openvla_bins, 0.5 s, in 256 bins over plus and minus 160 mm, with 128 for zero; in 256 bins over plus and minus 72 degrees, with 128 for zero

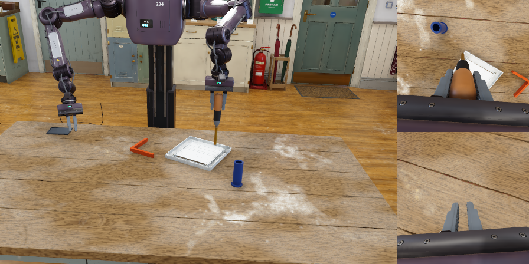R -593 -13 1773, 18 97 -13, -93 12 -36, 14. L 79 -103 1519, -4 91 42, -100 -6 3, 35. Base. Camera 862, 4 -91 -42

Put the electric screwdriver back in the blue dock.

129 128 128 128 128 128 32 130 129 128 128 128 128 57 194 175 128
